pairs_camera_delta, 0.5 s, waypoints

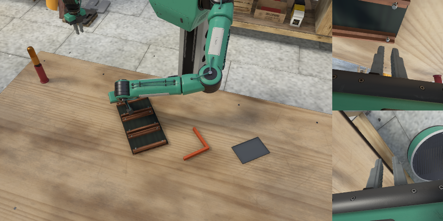R -499 -459 1625, -1 64 77, 67 -57 47, 18. L -232 -54 1407, -23 17 96, -94 23 -26, 13. Base. Camera 1122, 0 -64 -77

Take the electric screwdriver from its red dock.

R: position x=+1 y=+1 z=-1 rotation rx=+0.0 ry=+0.0 rz=+0.0 | L: position x=+1 y=+1 z=-1 rotation rx=+0.1 ry=-0.1 rz=+0.0 | base forward=-17 left=+56 turn_left=+10.3
